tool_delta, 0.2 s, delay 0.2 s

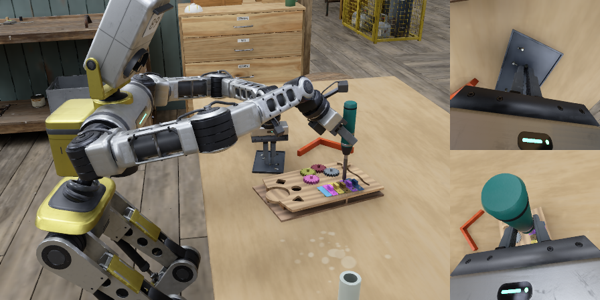R 306 521 1132, 68 71 19, 26 1 -96, 33. L 113 673 1311, 1 100 0, -100 1 -3, 8. Base. Camera 691, -2 43 90, 100 4 0

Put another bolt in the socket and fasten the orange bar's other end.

R500500499500500500468 L500500502500500500501 B500500500
